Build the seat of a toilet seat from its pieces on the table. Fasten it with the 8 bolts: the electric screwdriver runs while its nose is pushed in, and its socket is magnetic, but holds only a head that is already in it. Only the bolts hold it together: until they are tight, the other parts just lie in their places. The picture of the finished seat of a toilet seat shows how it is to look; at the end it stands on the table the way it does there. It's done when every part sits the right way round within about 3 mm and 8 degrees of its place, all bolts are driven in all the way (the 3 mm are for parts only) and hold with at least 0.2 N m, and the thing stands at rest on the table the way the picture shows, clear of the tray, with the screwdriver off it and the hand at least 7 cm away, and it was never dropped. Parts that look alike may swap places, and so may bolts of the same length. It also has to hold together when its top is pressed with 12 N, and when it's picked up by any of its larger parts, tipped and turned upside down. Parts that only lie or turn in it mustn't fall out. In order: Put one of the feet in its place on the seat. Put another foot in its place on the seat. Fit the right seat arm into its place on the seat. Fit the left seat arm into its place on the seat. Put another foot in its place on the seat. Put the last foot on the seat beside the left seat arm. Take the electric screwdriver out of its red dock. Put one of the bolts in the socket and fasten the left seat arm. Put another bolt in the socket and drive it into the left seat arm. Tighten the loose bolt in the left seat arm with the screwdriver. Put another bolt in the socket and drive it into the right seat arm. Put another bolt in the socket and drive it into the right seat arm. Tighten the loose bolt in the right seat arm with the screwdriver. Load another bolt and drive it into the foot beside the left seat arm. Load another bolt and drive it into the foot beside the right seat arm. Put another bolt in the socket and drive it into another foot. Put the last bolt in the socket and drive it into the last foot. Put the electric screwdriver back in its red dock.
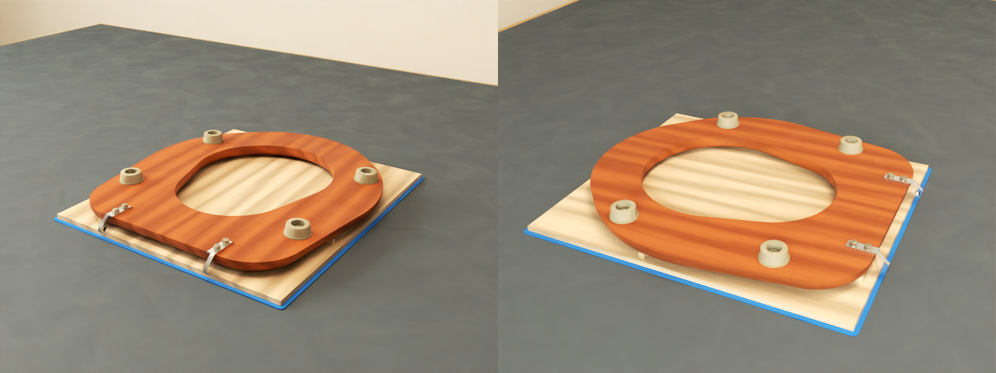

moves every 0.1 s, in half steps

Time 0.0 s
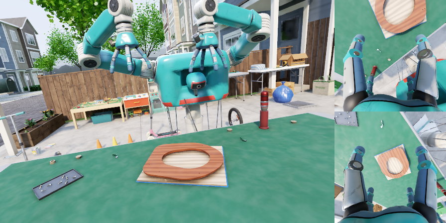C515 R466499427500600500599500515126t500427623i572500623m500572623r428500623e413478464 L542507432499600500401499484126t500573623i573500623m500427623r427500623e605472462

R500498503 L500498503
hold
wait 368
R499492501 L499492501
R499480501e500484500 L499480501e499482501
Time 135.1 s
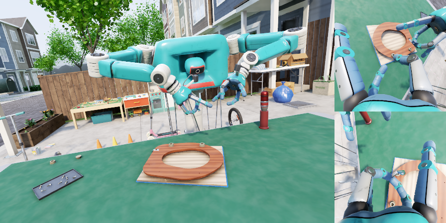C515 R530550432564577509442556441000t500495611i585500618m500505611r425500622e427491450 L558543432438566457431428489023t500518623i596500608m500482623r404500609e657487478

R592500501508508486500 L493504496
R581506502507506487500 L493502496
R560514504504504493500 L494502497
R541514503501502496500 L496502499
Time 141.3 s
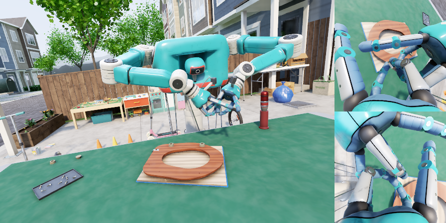C515 R548554433570571510444563446000t500495611i585500618m500505611r425500622e442499444 L550553427437566460434427483001t500507623i595500610m500493624r406500610e648495472

Li495500504m500506496r505500504
Li495500504r505500504
Li495500504r505500504
Li494500504r505500504
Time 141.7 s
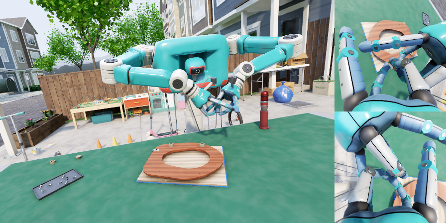C515 R548554433570571510444563446000t500495611i585500618m500505611r425500622e442499444 L549553427437566460434427483000t500507623i589500615m500493623r412500615e648495472

Li496500503
Lr502500501
Li498500501r499500499
Li499500500r499500499
Lr501500500
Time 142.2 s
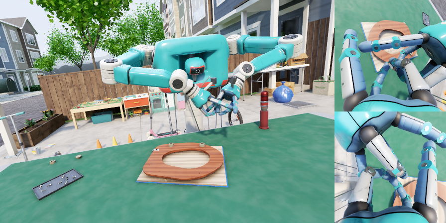C515 R548554433570571510444563446000t500495611i585500618m500505611r425500622e442499444 L549553427437566460434427483000t500507623i584500617m500493623r413500616e648495472

Lr502500501
hold
hold
Li500500501
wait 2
Li502500499
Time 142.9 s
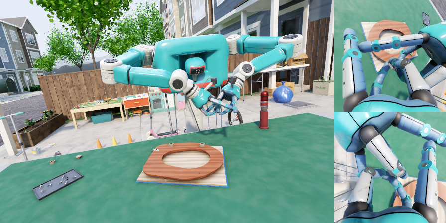C515 R548554433570571510444563446000t500495611i585500618m500505611r425500622e442499444 L549553427437566460434427483000t500507623i586500617m500493623r415500617e648495472

Rt500503497m500494495 Li503500497
Rt500501499m500498498
Rt500499500m500501500
Rt500498500m500502500
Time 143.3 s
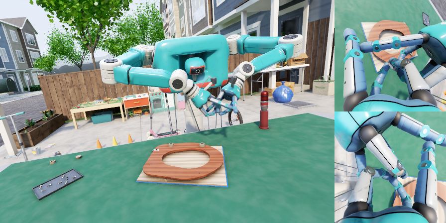C515 R548554433570571510444563446000t500494611i584500618m500506611r425500622e442499444 L550553427437566460434427483000t500507623i587500616m500493623r415500617e648495472

Rt500498500m500502500
hold
Rt500497500m500503500
Rt500495500i503500498m500505500r491500495
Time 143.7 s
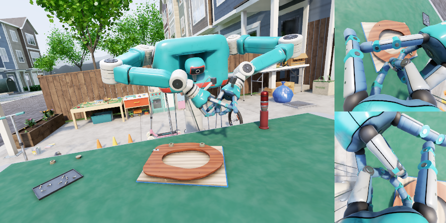C515 R548554433570571510444563446004t500491611i584500618m500508611r425500622e442499444 L550553427437566460434427483000t500507623i587500616m500493623r415500617e648495472

Ri509500493r486500492 Lm500505497
hold
Rt500497501i514500488m500504501r490500494
R497492500t500497500i513500489r493500495 L500496503m500506497
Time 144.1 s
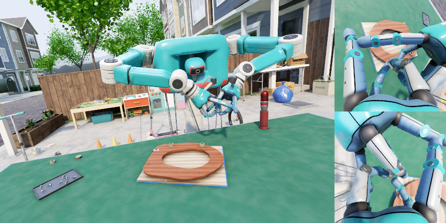C515 R548554433570571510444563446011t500488611i591500613m500512611r412500614e442499444 L550553427437566460434427483001t500506623i587500616m500492623r415500617e648495472

R492488500t500497500m500503500r493500495
R482480499i503500497m500502500r494500496 L504492504
R472470498i498500502 L510486507
R466462495 L512482508
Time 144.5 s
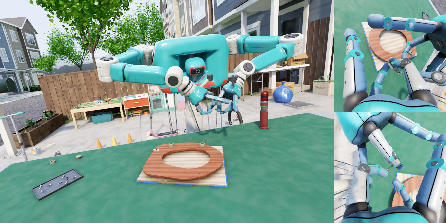C515 R543549432570571510444563446017t500485611i598500607m500515611r405500610e438496445 L551551427437566460434427483001t500506623i586500617m500492623r415500617e649494473

R463460496r499500499 L512482508
R470466497 L509486505
R479476499i499500501 L506488505
R490486499 L503492503
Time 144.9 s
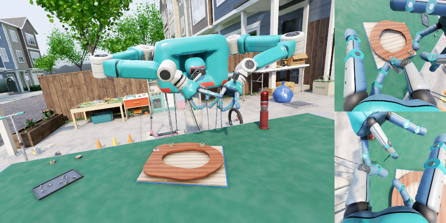C515 R537543431570571510444563446017t500485611i597500608m500515611r405500610e432492447 L553549429437566460434427483001t500506623i586500617m500492623r415500617e651492474

hold
hold
hold
hold
B495500500
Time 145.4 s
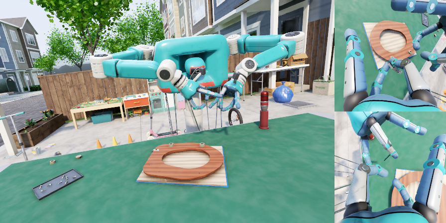C515 R537543431570571510444563446017t500485611i596500609m500515611r405500610e432492447 L553549428437566460434427483001t500506623i586500617m500492623r415500617e651492474

B482500500
L499494507 B468500500
R498492511 B462500500
B466500499
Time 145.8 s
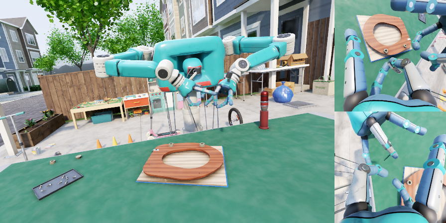C515 R535543446570571510444563445017t500485611i596500609m500516611r405500610e430492459 L550548443437566460434427483001t500506623i586500617m500492623r415500617e649492486

B479500499
R500502492 L500502492 B492500498
R496500493501502499500 L496500493500502500500 B497500493
R489498500500504500500 L489496498500504500500 B499500485
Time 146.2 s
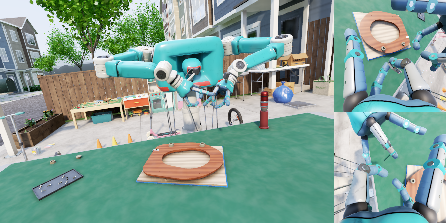C515 R534544447570571509444563447017t500485611i596500609m500516611r405500610e428492465 L549549445436566461434427484001t500506623i586500617m500492623r415500617e648492490

R480494509500506500500 L479494505500506500500 B500500478
R476496505500506500500 L477496501500506500500 B500499472
R475498501500506500500 L477500498500506500500 B500498465
R473498502500506500500 L473498499500506500500e475492485 B501497458
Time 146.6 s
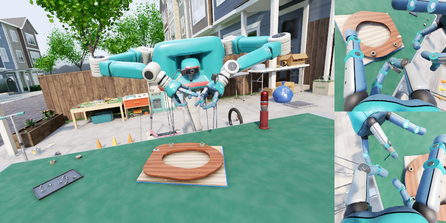C515 R519543449571571499436563455017t500485611i596500609m500516611r405500610e418491477 L534549445431566471432427494001t500506623i586500617m500492623r415500617e639491479

R475498504500506500500 L472496501500506500500 B501495453
R476498505500504500500 L473496499500504500500 B500494448
R478496506500504500500 L477496501500504500500 B500492444
R478496506500504500500 L476496505500504500500 B500490438
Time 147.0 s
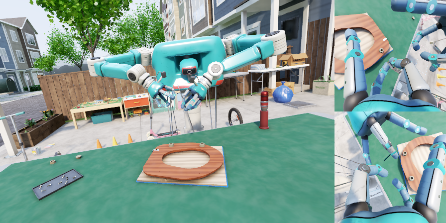C515 R499543455569571484429563469017t500485611i596500609m500516611r405500610e405490500 L512549447426566485433427507001t500506623i586500617m500492623r415500617e622490461

R475498506500504500500 L476498505500504500500 B501488434
R478498509500504500500 L478498506500504500500 B501486430
R479496511500504500500 L478496506500504500500 B502483428
R483496509 L480496509 B502480426
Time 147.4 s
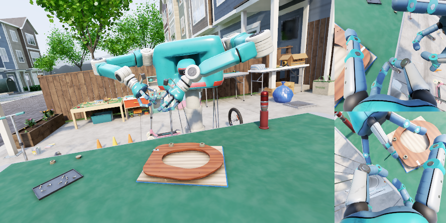C515 R476543467563571468423563488017t500485611i596500609m500516611r405500610e397489534 L487549456425566504437427524001t500506623i586500617m500492623r415500617e598490444

R482498508500502500500 L482496508500502500500 B503478424
R486498509500502500500 L485498508500502500500 B504476421
R486496509500502500500 L485496510 B504473424
B504470431
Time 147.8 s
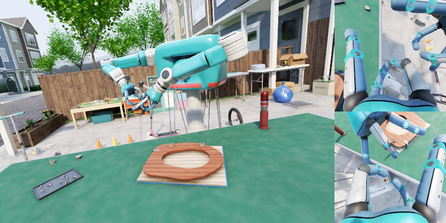C515 R455543486552571452423563509017t500485611i596500609m500516611r405500610e398488572 L463549472429566524445427540001t500506623i586500617m500492623r415500617e566491431

R497496500500498500500 L500496500499498501500 B504468432
R496498502 L497498500 B504465435
R496498502500498500500 L496498502500498500500 B503462439
R496498499500496500500 L499498501500496500500 B503460443
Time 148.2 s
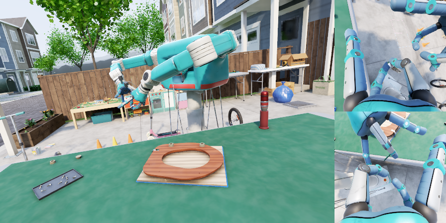C515 R441543505539571441427563527017t500485611i596500609m500516611r405500610e409489604 L445549490437566540456427552001t500506623i586500617m500492623r415500617e535492425

R498496496500496500500 L503498497500496500500t500496497 B502457447
R497498497500496500500 L500496497500496500500m500505497 B502454451
R499498499500496500500 L499496499500496500500 B502452454
R499496499 L500498500500496500500t500496498 B501450459
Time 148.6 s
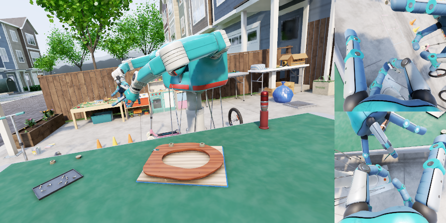C515 R433543521530571436433563538017t500485611i596500609m500516611r405500610e423489626 L435549505444566550465427558000t500506622i586500617m500492623r415500617e508493425

R498496496500496500500 L501498496500496500500 B500447465
R500498492500494500500 L504496493500496500500t500497499 B500445472
R501498490500494500500 L503496491500496500500 B499443476
R500496492500496500500 L503498491500494500500 B499441482
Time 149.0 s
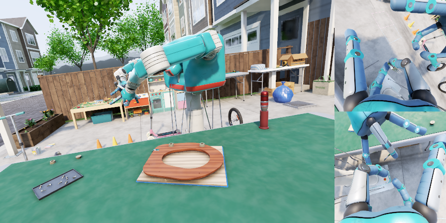C515 R429543534521571432438563547017t500485611i596500609m500516611r405500610e435490638 L429549518451566557473427562001t500506623i586500617m500492623r415500617e490494427

R500496492500496500500 L504496490500494500500 B498440486
R500496489500496500500 L504496490500496500500 B498438494
R502496486500494500500 L504498487500496500500 B497437495
R501498493 L504496493500496500500e504498496 B497437502
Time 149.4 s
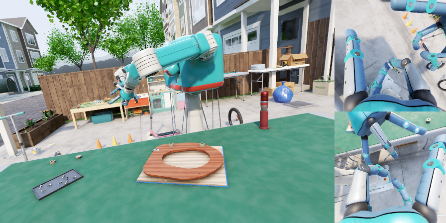C515 R427543537520570432439563548018t500485611i596500609m500516611r405500610e439491641 L427549521452566558474427563001t500506623i586500617m500492623r415500617e482496427

R501496487500496500500 L504496487500494500500
R502496483501494501500 L508496483500494500500 B500436515
R506496479500494500500 L511498480500494500500 B509437522
R502498472500492500500 L506498473500492500500 B519437545
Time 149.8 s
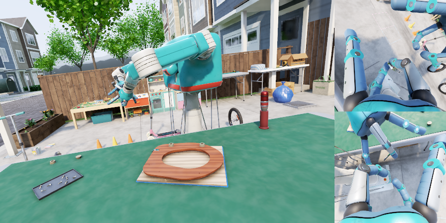C515 R425543533522571433438563546018t500485611i596500609m500516611r405500610e434492637 L426549518450566556472427562001t500506623i586500617m500492623r415500617e481496424

R498500452500488500500 L506500453500488500500 B527439565
R508498439500484500500 L519500441500486500500 B534441580
R515496443500486500500 L525496447500486500500t500496498e537504461 B540445589
R514498453500488500500 L520498456500488500500 B545449596
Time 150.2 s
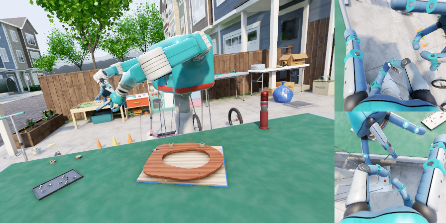C515 R414543498539571441428563527018t500485611i596500609m500516611r405500610e404495606 L418549484437566540456427552001t500506623i586500617m500492623r415500617e490498406

R514498461500492500500 L519498463500492500500 B548453602
R516496466500494500500 L522498468500494500500 B550457605
R519496477 L521496478500496500500 B550462602
R514498485 L514496485 B549466597
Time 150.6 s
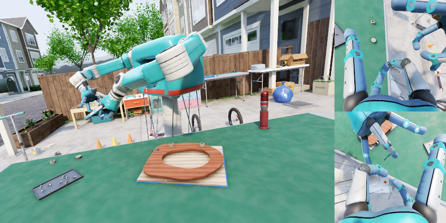C515 R409543461554571454423563507018t500485611i596500609m500516611r405500610e372497562 L417549448428566522444427539001t500506623i586500617m500492623r415500617e507498391

R510498493499502501500 L508498491500502500500t500497498 B546469593
R507496498499504501500 L506496497500504500500 B541472585
R504494504500506500500 L501496501500506500500 B535475575
R499496510500508500500 L495496506500508500500 B528477565
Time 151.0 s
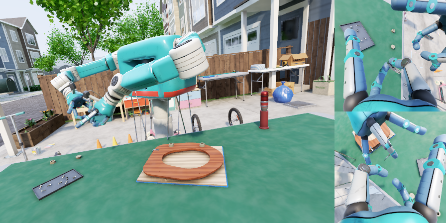C515 R407543437559571461423563497018t500485611i596500609m500516611r405500610e353496528 L418549425426566513439427531001t500506622i586500617m500492623r415500617e517497384

R492498514500508500500 L488496510500508500500 B519479553
R489494520499510501500 L485494519499510501500 B509480540
R487494526499510501500 L482494522499510501500e473488502
R484494529500512500500 L478496521500510500500
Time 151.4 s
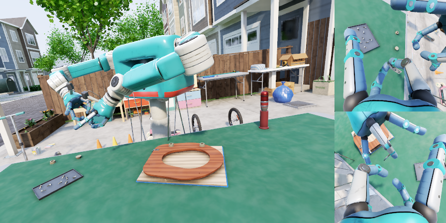C515 R408543433559571462422563496018t500485611i596500609m500516611r405500610e345494518 L418549421426566512440426531001t500506622i586500617m500492623r415500617e521495385

R471498531500514500500 L465498522500512500500
R474500525500510500500 L470498521500512500500
R489498514500506500500 L486496512
R499496507 L497496506500502500500
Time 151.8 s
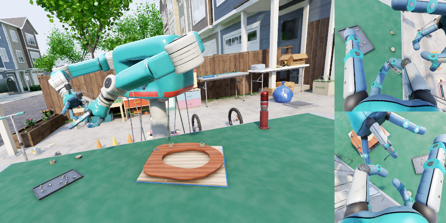C515 R404543437556571457422563502018t500485611i596500609m500516611r405500610e343493525 L413549425427566517441427534001t500506622i586500617m500492623r415500617e514493386

Re499492501
hold
hold
B500500500
